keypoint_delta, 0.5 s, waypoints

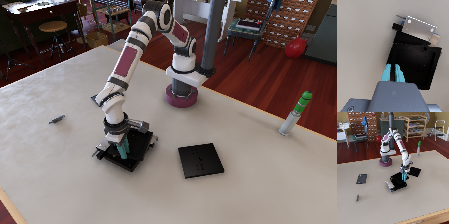R -142 561 388, 1 100 3, 25 -3 97, 11. Camera 652, 1 68 73, 100 -1 0

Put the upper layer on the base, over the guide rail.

R463521501499499513502500488
